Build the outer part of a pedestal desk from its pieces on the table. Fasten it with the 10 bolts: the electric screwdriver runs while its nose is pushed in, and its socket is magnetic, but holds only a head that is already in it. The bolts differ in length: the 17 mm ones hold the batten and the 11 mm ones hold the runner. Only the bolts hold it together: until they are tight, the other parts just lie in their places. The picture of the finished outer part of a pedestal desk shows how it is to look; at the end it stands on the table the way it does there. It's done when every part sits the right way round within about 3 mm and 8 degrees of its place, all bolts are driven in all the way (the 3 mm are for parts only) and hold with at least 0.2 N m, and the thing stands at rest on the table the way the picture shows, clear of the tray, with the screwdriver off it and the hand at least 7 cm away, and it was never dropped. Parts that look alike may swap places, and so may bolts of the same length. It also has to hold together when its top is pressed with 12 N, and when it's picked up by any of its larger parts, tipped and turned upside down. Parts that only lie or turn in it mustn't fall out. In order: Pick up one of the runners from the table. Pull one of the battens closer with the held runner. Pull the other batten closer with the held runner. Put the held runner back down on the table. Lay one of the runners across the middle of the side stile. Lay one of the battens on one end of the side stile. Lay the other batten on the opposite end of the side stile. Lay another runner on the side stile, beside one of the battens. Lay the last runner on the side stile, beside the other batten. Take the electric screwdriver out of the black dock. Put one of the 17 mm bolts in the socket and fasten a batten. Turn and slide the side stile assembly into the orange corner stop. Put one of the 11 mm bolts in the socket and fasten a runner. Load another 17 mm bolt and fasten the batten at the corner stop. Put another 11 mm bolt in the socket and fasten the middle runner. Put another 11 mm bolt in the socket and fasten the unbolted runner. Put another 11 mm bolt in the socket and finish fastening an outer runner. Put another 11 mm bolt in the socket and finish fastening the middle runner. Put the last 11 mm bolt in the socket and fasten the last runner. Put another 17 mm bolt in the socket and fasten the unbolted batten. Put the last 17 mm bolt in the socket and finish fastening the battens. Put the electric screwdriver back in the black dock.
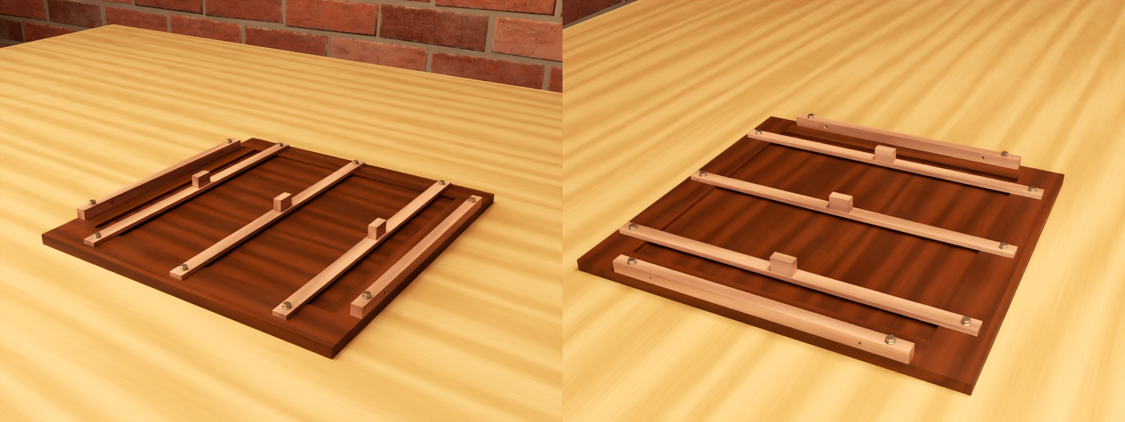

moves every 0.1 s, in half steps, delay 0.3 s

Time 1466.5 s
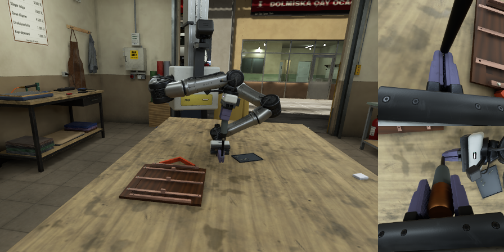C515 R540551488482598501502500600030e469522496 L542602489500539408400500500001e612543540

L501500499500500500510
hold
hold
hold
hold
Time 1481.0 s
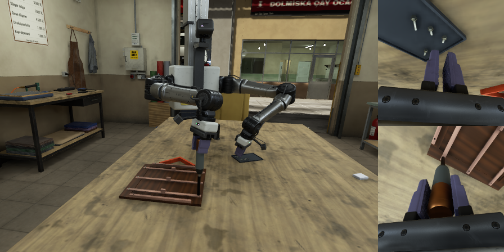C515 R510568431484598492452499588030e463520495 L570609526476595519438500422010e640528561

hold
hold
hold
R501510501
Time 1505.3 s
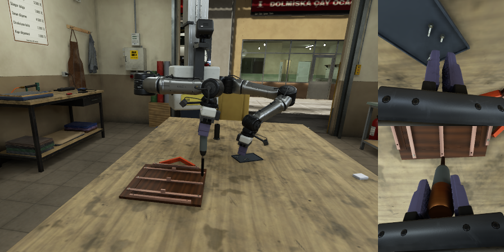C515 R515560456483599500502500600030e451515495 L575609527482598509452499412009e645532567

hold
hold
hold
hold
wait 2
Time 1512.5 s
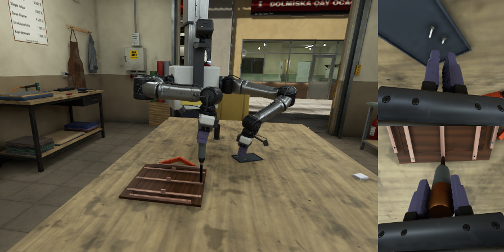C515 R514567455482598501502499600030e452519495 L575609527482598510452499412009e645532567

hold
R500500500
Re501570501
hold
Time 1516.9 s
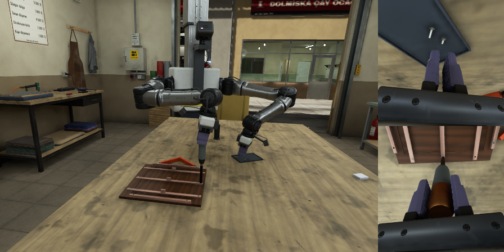C515 R514568455483598501502499600030e451529495 L575609527482598510452499412009e645533567

hold
R500508500
hold
hold
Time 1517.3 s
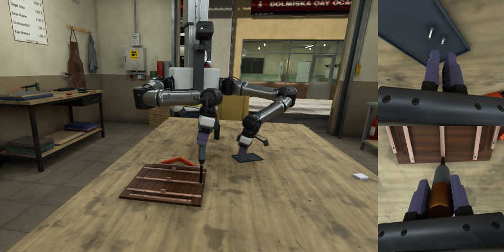C515 R514568455483598501502500600030e451529495 L575609527482598510452499412009e645533567

L500504500
R500508503 L500508500
L500512503500498500500
R499508501 L500512503
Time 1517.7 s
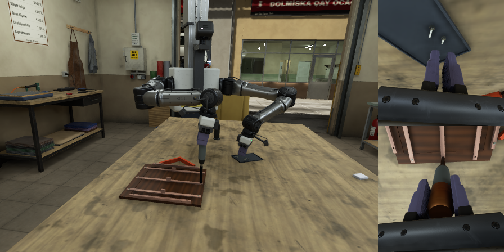C515 R514569455482598501502499600030e451529495 L575609527482598510452499412009e645534567

L500512503500498500500
L499512501500498500500
R500508500 L499512501
L500512503
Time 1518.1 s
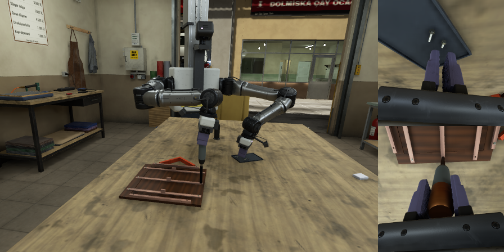C515 R514569455482598501501500600030e451529495 L575612527481598509453499412009e645535567

L501510501
R499508501 L501508501500498500500
L499506501
L500506503
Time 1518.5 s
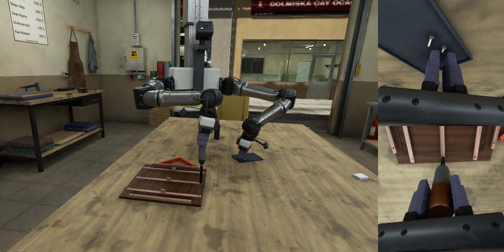C515 R514569455482598501502499600030e451529495 L575614527481598509453499412009e644536567

L500506503
L500506503
L500500500
L499500501
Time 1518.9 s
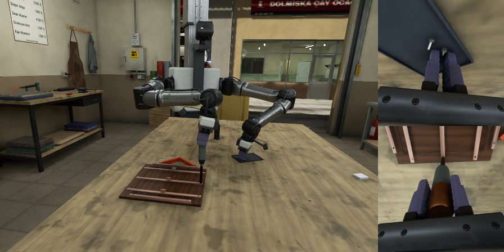C515 R514569455482598501502499600030e451529495 L575615527481598509454499411010e644537567

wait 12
L500502500
L500502500500500500490
L500502500
hold
hold
hold
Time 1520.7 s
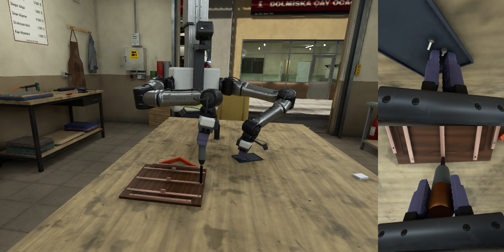C515 R514569455482598501502500600030e451529495 L575615527481598509454499411010e644537567

hold
hold
hold
hold
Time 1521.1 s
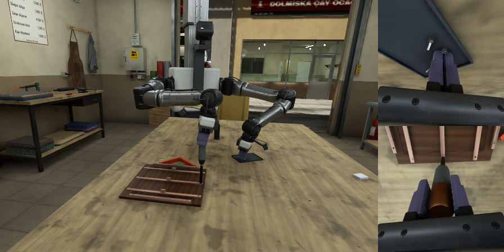C515 R514569455482598501502499600030e451529495 L575615527481598509454499411001e644537567

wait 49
R499502504497500500500
R499498510494500500500
R500498527484500500500
R500502545472500499500
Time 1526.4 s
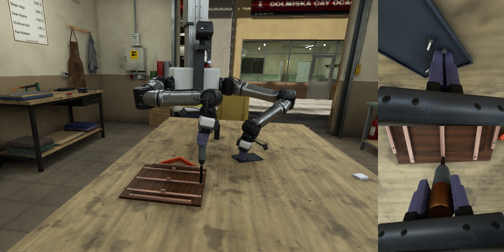C515 R514569455482598501502500600030e451529495 L575615527481598509454499411001e644537567

R498508557465500501500
R498512557465500501500
R499516555466500499500
R500518554466500499500
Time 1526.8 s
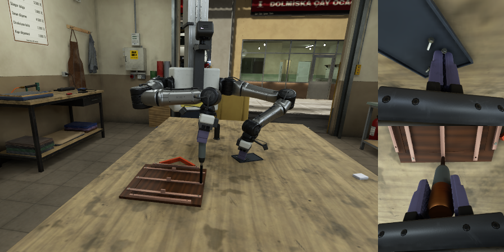C515 R514568462482597486502515599030e444529495 L575615527481598509454499411001e644537567

R500522554466500502500
R500522551469500502500e500498500
R499508534482500500500e501480499
R499490513494500500500
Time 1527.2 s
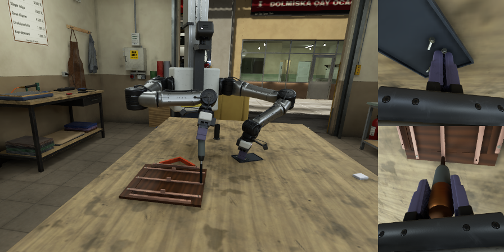C515 R514572473482590460501541591030e441532496 L575615527481598509454499411001e644537567

R499484499e501478499
hold
hold
hold
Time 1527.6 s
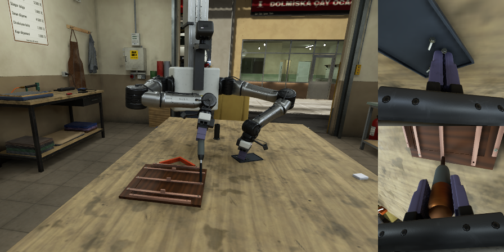C515 R514572479482585450501551586030e441528496 L575615527482598509454499411001e644537567

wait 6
R501492501 L499496499500502500500
R503486500501496501500 L499490499497504500500
R510474501504490504500 L494482492490506499500
R516464503509482508500 L489478485483510498500
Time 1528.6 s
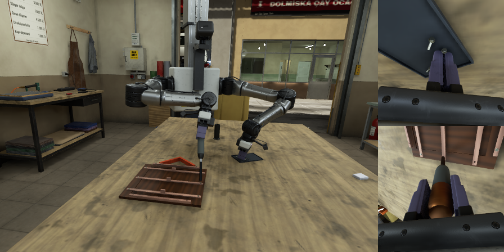C515 R514572479482585450501551586030e441527496 L575615527481598509454499411001e644537567

R527454508516472512500 L482476476473518497500
R536448511521462516500e528450498 L474476469464524495500
R548444513525452517500e537432501 L466484460457530494500
R553444515528446517500 L462492453453532490500
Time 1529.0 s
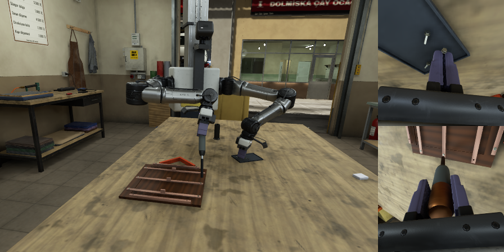C515 R516566479483586453491546588030e443523495 L573611525483598502449492414001e644535566

R558444516529442515500 L459494450450532487500
R559446518529438515500 L456496450449532482500
R558450516526440513500 L456494450449532479500
R551460515523444510500 L457494449450530478500
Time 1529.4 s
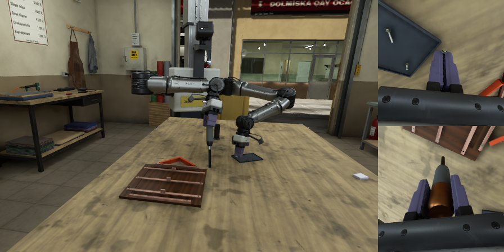C515 R526555482486593465456526586030e452512496 L566608517486596475431472433001e641536562

R542472513520454507500e536486505 L459492450450528475500
R532482512517464505500 L459492453451526470500
R520490507511476502500 L459490453451524468500
R510496501506486500500 L458490454453522466500
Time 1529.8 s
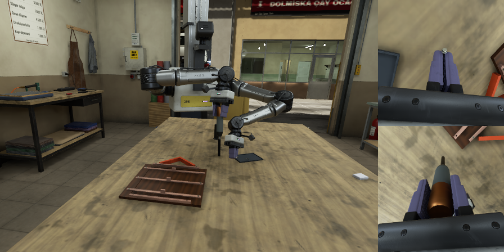C515 R537546485490597479423506563030e461508496 L558607506490583445414465462001e634540555

R504500498503492500500 L458488454455520466500e442512457
L462486456458516466500
L469486462464512468500
L477488472472508475500
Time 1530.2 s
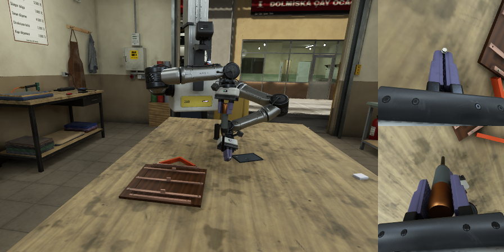C515 R541544486491598485414500550030e464508497 L549605497496562422403478488001e623544546

L485490481481506483500
L491490489488504489500
hold
hold
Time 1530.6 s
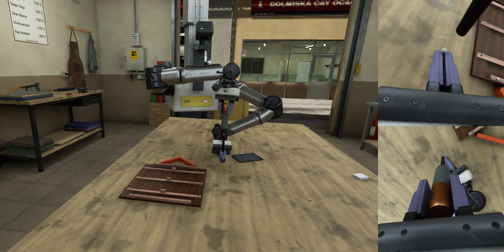C515 R541545486491598485413500550030e464508497 L543602490499542409400497499001e614545541

L500500500
hold
hold
L501500499499500499500
hold
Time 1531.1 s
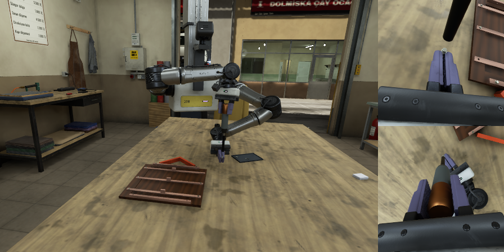C515 R541545486491598485413500550030e464508497 L542601489500539408400500500001e614545540

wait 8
R500500500
R500506500
R497512500
R497516500
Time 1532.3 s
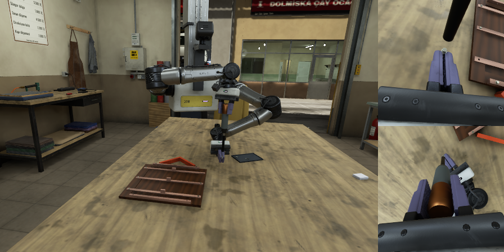C515 R541545486491598485413500550030e464508497 L542601489500539408400500500001e613545540

R497516500
R500514500
R500510500 L500498500
R500508500
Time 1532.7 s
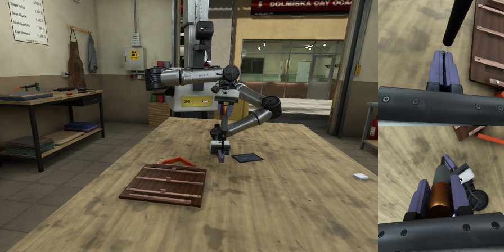C515 R541548486491598485413500550030e463510496 L542601489500539408400500500001e613545540

R500504500
hold
hold
hold
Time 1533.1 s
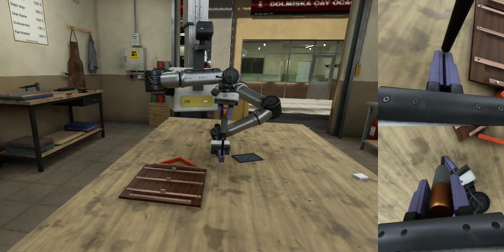C515 R540550486491598485413500550030e463511496 L542601489500539408400500500001e613545540

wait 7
R501500501
R503500503
R503500503
R501500501500502500500
R500500500500514500500
R497500500500528500500
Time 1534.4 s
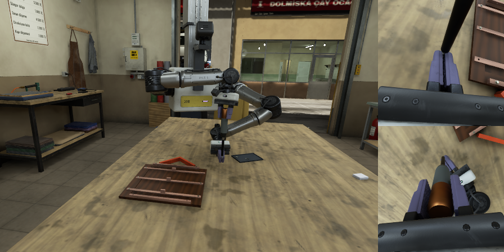C515 R541550487491598485413500550030e464511496 L542601489500539408400500500001e613545540

R499500499501538499500
R501498499500540500500
R500500500501540501500
R500500503500540500500
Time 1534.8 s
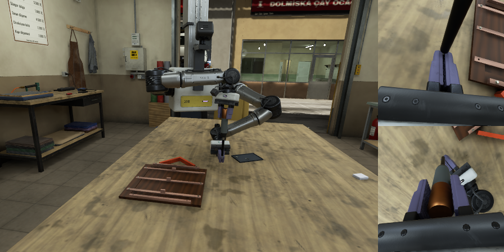C515 R541550487489598486420500561030e465511496 L542601489500539408400500501001e613545540

R499500501500540500500
R497500500500540500500
R497500500501540499500
R499498501500540500500
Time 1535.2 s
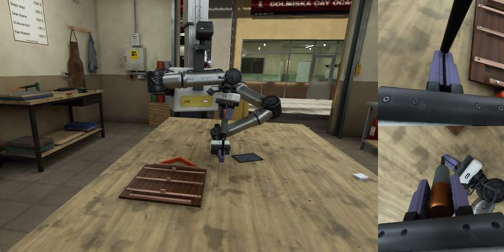C515 R541550487485598489441500581030e466512496 L542601489500539408400500501001e613545540

R501498501500540500500
R501500501500540500500
R500500500500540500500
R500500500500540500500
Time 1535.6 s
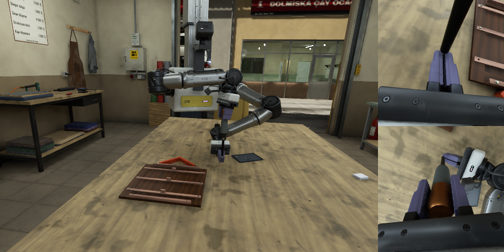C515 R540550488483598494467500594030e467512496 L542601489500539408400500500001e613545540

R499500501501540501500
R499500501500538500500
R500500500500518500500
R500500500500494500500
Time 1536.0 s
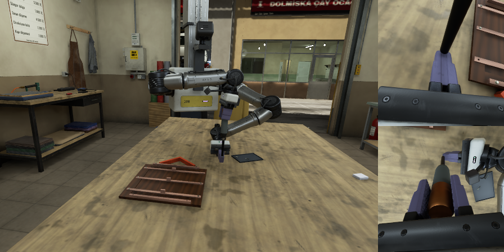C515 R540550488482598499495500600030e468513496 L542601489500539408400500501000e613545540

R500500500500486500500
hold
hold
hold
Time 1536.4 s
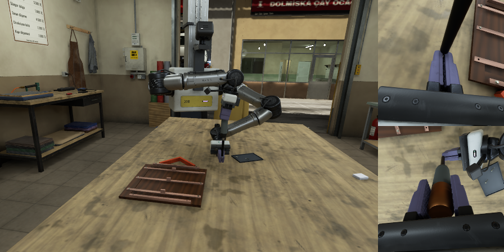C515 R540550488483598500503500600030e468514496 L542601489500539408400500500001e613545540

Re515580498
hold
hold
hold
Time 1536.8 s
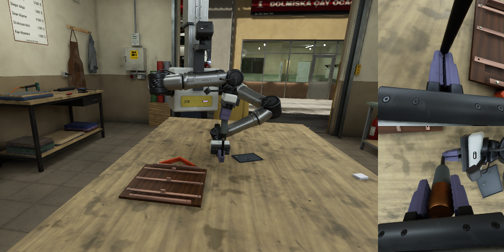C515 R540550488482598499501501600030e469519496 L542601489500538408400500500001e614545540

R500500497
hold
hold
hold
